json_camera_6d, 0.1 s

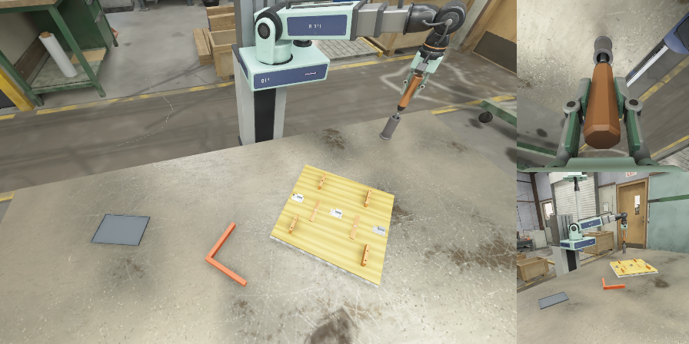R 535 -284 824, 1 64 77, -81 -44 38, 27. Base. Camera 670, -1 -64 -77
{"arm": {"position": [0.535, -0.284, 0.824], "rotation": [-0.582, 0.625, -0.520, -0.813, -0.442, 0.378], "gripper": 0.027}, "base": [0.000, 0.000, 0.000]}

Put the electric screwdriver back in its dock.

{"arm": {"position": [0.535, -0.271, 0.840], "rotation": [-0.582, 0.625, -0.520, -0.813, -0.442, 0.378], "gripper": 0.010}, "base": [0.000, 0.000, 0.000]}
